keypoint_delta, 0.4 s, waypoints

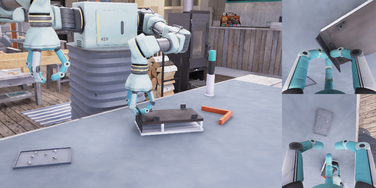R -267 175 770, 0 100 0, 3 0 100, 32, tips 0 -24 133, 21 12 133, -21 12 133. L -10 334 950, -4 100 -1, 98 4 20, 2, tips 0 12 132, 6 -4 132, -7 -5 131. Base. Camera 389, 0 26 96, 100 -1 0

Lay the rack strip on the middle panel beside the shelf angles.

R500500500500500505500500496t500500500i500500500m500500500 L500500500508500502492499499t500503500i506497500m496498500 B500500500
